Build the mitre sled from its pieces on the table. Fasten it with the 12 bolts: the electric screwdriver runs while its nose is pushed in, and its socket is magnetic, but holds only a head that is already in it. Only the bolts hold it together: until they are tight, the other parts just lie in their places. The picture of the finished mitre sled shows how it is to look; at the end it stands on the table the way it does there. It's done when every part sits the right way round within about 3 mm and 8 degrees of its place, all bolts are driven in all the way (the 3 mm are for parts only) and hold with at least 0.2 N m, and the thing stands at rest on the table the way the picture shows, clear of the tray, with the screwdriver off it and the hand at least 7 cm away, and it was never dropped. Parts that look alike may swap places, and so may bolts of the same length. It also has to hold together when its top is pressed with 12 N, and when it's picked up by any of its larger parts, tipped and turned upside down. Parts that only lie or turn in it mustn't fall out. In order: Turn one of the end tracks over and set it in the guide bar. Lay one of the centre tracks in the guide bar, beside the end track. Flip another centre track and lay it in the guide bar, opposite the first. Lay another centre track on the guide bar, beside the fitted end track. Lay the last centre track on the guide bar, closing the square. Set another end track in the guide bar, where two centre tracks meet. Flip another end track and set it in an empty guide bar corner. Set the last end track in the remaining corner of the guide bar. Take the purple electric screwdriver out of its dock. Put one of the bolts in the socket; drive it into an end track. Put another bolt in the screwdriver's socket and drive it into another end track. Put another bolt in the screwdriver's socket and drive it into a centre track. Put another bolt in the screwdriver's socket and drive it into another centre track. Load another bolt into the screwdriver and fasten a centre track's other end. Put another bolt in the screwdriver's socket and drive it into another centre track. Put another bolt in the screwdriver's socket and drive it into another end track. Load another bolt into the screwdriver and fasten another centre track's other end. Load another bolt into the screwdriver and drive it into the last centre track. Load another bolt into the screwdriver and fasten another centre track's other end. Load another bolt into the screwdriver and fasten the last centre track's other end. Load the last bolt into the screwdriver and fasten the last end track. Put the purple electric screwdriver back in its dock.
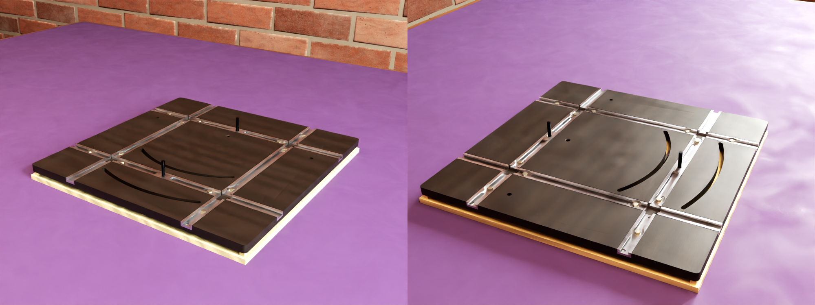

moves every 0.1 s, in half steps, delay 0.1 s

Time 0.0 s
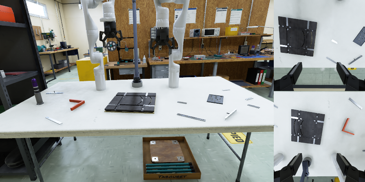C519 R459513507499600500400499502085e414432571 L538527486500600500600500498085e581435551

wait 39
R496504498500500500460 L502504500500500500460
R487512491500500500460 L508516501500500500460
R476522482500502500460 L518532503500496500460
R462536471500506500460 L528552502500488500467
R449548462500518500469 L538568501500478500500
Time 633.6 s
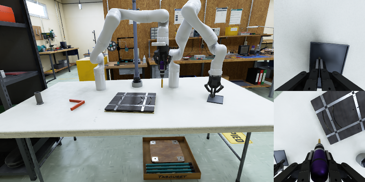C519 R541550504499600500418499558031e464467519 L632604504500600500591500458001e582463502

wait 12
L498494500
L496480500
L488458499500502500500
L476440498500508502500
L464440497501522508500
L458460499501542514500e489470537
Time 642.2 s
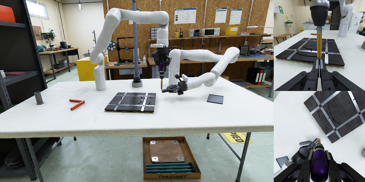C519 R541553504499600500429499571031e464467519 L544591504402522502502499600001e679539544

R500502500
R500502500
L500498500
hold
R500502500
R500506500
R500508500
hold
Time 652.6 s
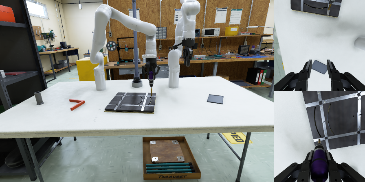C519 R523569512499600500406499534031e449462515 L580543497500600500501500600040e597433568

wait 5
R498498500
hold
R500500498
hold
R502502500
R500502502
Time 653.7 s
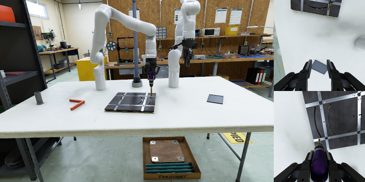C519 R523569512499600500406499534031e449462515 L580543497500600500501500600040e597433568

hold
R498504502
R498508500e497506490
R496512500
R496514500
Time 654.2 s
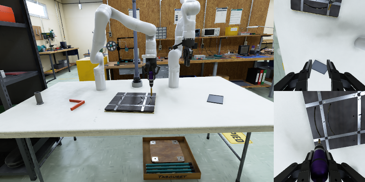C519 R523569513499600499406500534031e449462515 L580543497500600500501500600040e597433568

R496512500
hold
hold
hold
hold
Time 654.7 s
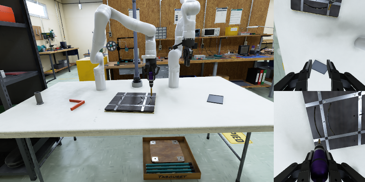C519 R523570512500600499406500534031e449462514 L580543497500600500501500600040e597433568

hold
hold
hold
R496512500
hold
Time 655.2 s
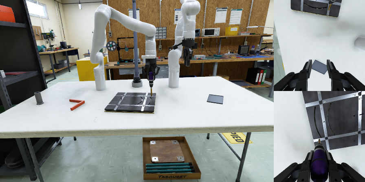C519 R523570512500600499406500534031e449462514 L580543497500600500501500600040e597433568

hold
hold
hold
hold
hold
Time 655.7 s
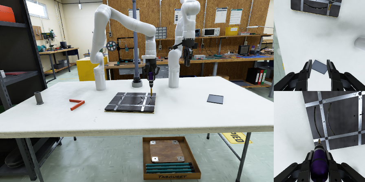C519 R523570512500600499406500534031e449462514 L580543497500600500501500600040e597433568

R498510500
hold
hold
R496512500
hold
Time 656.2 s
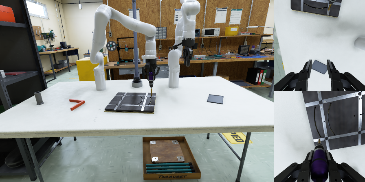C519 R523570512500600499406500534031e449463514 L580543497500600500501500600040e597433568

hold
hold
hold
hold
hold
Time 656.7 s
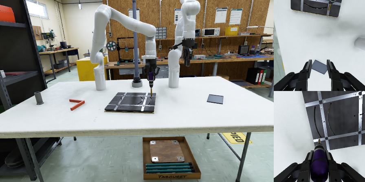C519 R523570512500600499406500534031e449463514 L580543497500600500501500600040e597433568

hold
hold
hold
hold
hold
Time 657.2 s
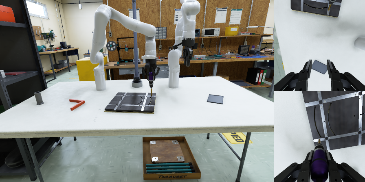C519 R523570512500600499406500534031e449463514 L580543497500600500501500600040e597433568

hold
hold
hold
hold
hold
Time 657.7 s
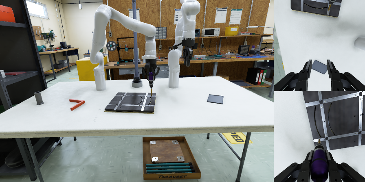C519 R523570512500600499406500534031e449463514 L580543497500600500501500600040e597433568

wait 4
R498506500
R498502498
R500496498
R500492498
R500482498
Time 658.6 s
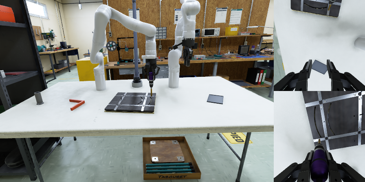C519 R523570512500600500406500534031e449463514 L580543497500600500501500600040e597433568

R500468498
R496444498
R488426499
R470414498498502500500
R450416500
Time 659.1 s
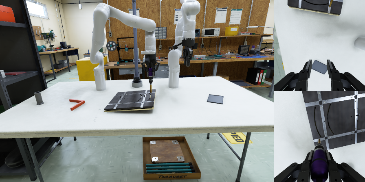C519 R522560512500600500406500534031e446459517 L580543497500600500501500600040e597433568

R426436500500504502500
R408458499502506502500
R395482496502506502500
R391494497502504500500
R392498499500504500500e409468545
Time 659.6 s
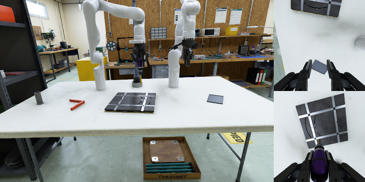C519 R502545512499600499408499538031e427447526 L580543497500600500501500600040e597433568

R390498499500506500500
R390498499500506502500
R389500497502506502500
R393500497502506502500
R397498496502506502500
